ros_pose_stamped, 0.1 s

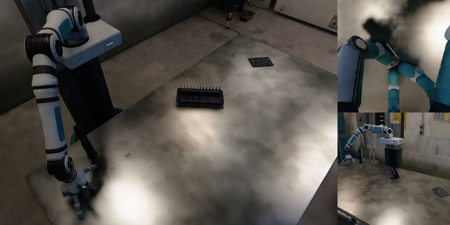R 567 -402 1, 0 0 -100, -76 -65 0, 16, tips 0 -16 133, 112 -36 130, 9 12 132, -10 13 132, -113 -37 129. Base. Camera 1114 -395 973, -45 46 -76, 72 69 -1
pose: {position: {x: 0.5670, y: -0.4016, z: 0.0009}, orientation: {x: -0.908, y: 0.419, z: 0.002, w: 0.001}}
gripper: {position: 0.0157}
thumb: {thumb_x: 0.0000, thumb_y: -0.0158, thumb_z: 0.1326}
index: {index_x: 0.1120, index_y: -0.0364, index_z: 0.1300}
middle: {middle_x: 0.0089, middle_y: 0.0125, middle_z: 0.1324}
ring: {ring_x: -0.0095, ring_y: 0.0133, ring_z: 0.1325}
little: {little_x: -0.1126, little_y: -0.0367, little_z: 0.1292}
base: {forward: 0.0000, left: 0.0000, turn_left: 0.000}

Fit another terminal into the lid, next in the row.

pose: {position: {x: 0.5673, y: -0.4016, z: 0.0007}, orientation: {x: -0.908, y: 0.418, z: 0.003, w: 0.000}}
gripper: {position: 0.0082}
thumb: {thumb_x: 0.0000, thumb_y: -0.0108, thumb_z: 0.1326}
index: {index_x: 0.1135, index_y: -0.0372, index_z: 0.1283}
middle: {middle_x: 0.0059, middle_y: 0.0085, middle_z: 0.1324}
ring: {ring_x: -0.0065, ring_y: 0.0093, ring_z: 0.1325}
little: {little_x: -0.1129, little_y: -0.0368, little_z: 0.1291}
base: {forward: 0.0000, left: -0.0001, turn_left: 0.000}
